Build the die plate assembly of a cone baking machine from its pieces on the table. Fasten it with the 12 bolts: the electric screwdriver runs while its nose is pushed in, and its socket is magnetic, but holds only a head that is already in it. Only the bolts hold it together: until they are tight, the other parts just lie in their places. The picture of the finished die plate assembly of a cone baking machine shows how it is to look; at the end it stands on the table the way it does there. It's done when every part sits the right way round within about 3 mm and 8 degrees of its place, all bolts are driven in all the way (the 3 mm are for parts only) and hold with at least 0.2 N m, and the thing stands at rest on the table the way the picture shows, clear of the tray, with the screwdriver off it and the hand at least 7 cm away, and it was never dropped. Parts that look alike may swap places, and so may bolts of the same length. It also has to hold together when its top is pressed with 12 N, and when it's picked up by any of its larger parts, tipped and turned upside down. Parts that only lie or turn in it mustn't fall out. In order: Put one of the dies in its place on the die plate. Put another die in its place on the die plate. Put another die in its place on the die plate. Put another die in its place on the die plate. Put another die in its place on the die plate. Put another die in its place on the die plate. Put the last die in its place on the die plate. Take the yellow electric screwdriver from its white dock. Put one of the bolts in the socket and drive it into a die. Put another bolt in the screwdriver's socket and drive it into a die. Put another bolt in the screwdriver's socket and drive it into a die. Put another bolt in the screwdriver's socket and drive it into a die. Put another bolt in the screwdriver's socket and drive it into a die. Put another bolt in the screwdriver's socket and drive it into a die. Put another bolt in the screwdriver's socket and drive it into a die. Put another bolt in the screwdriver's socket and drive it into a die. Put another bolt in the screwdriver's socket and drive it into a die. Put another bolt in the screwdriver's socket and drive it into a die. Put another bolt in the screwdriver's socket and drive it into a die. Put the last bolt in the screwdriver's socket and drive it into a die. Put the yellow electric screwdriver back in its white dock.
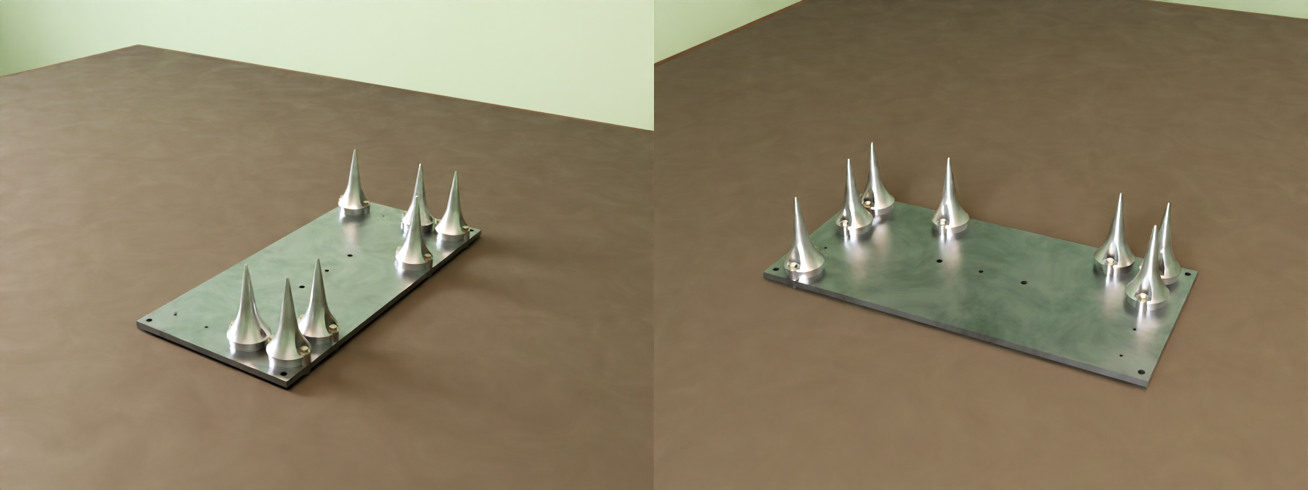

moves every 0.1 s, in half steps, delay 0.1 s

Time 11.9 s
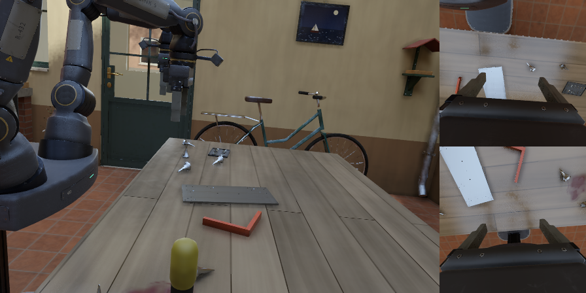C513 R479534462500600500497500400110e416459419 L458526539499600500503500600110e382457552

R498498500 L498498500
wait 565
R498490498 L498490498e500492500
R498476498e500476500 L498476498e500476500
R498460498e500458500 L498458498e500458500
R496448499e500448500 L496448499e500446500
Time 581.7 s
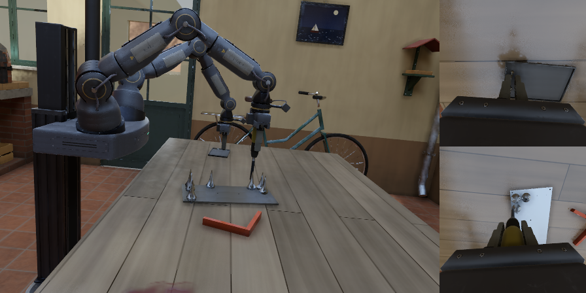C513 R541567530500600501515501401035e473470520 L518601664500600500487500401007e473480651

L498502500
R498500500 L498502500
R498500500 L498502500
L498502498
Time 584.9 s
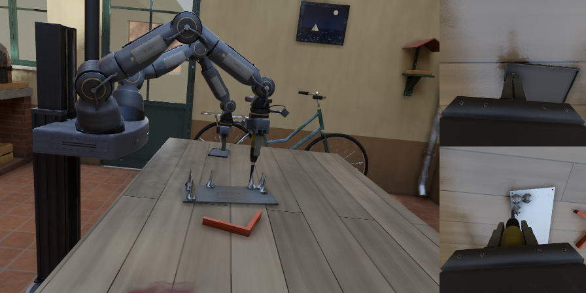C513 R541571530500600500515500401035e474472521 L518603664500600500487500401002e473481651

R496512497 L498480498
L499458492500502500500
L499440467496512499500
L500442439490522500500
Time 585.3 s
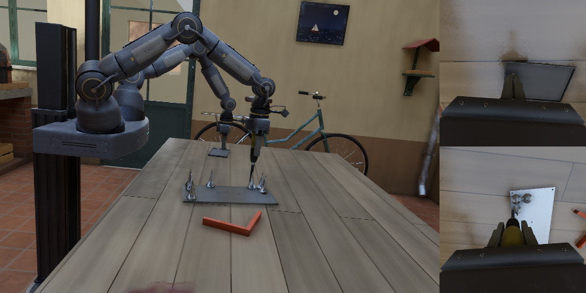C513 R541571530500600501515501401035e474472520 L518598663500600500486500401002e471476650

L502452413484534499500
R498510498 L504464399480542497500e485482504
L504468391479548494500
L499472392477552492500
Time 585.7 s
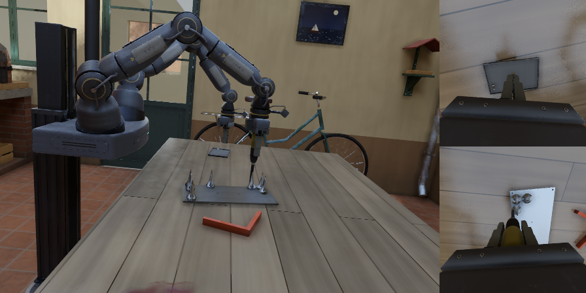C513 R541571530500600500515500401035e474472521 L519589645500599488461489409002e467471650

L498474390473558490500
L496478390472560487500e493514529
R496510497 L498480390470560483500
L499480392469558479500
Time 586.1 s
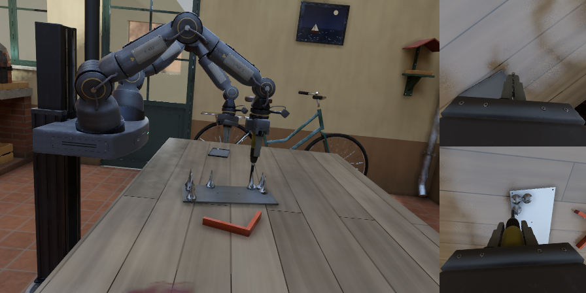C513 R541571530500600501515501401035e474472521 L518584622499596470426479435002e466472654

R496510497 L502478391471556477500
R496512497 L502478391474552475500
R496512497 L499480392474548475500
R496512497 L499482394476544476500
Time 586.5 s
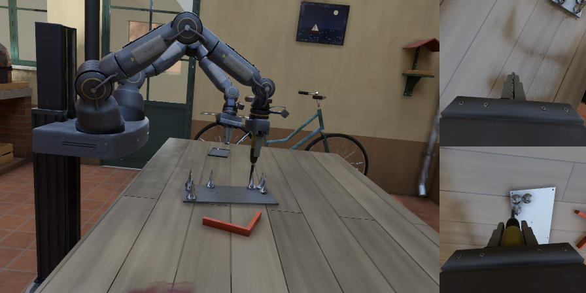C513 R541571530500600501515501401035e474472520 L519580600499588452405484473002e468477656

L500484401479536478500e522534502
L500484411483528481500
R498512498 L499486431488518486500
L499488445493512491500
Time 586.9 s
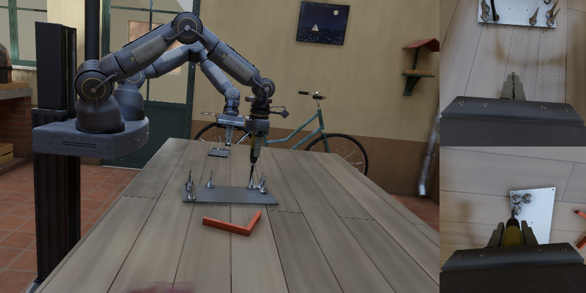C513 R541572530500600500515501401035e474472520 L519577581498581441400497499002e472483655

L499494471
L500498490
hold
hold
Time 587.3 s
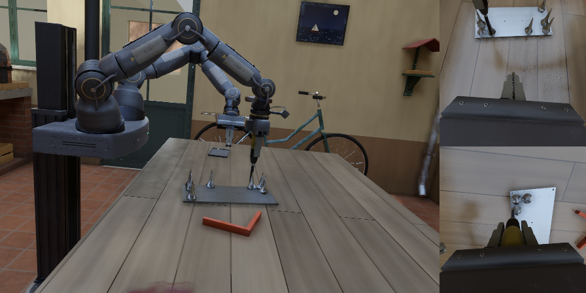C513 R541572530500600501515501401035e474473521 L519576576498580440400500502002e473483654

hold
hold
hold
L498498498
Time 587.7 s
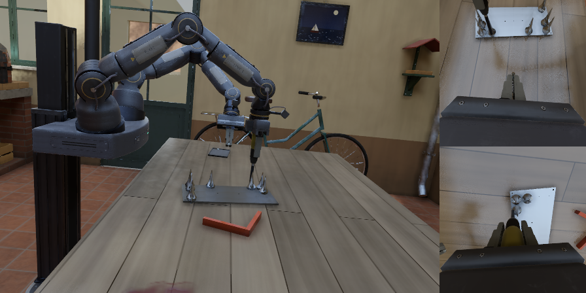C513 R541572530500600501515501401035e474473520 L519576576498580440400500502002e473483654

hold
hold
hold
hold
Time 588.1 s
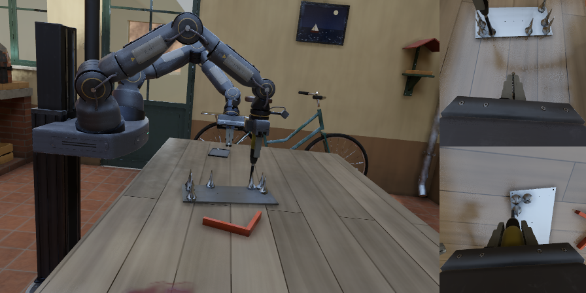C513 R541572530500600500515501401035e474473521 L519576575498580440400500502002e473483654

hold
hold
hold
hold
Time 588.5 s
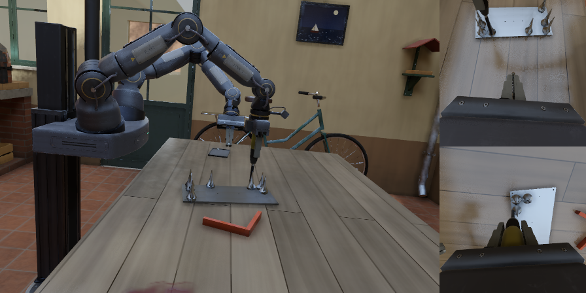C513 R541572530500600501515501401035e474473521 L519576575498580440400500502002e473483654

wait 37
R498504498
R498484498
R497460495
R495432495500502498500
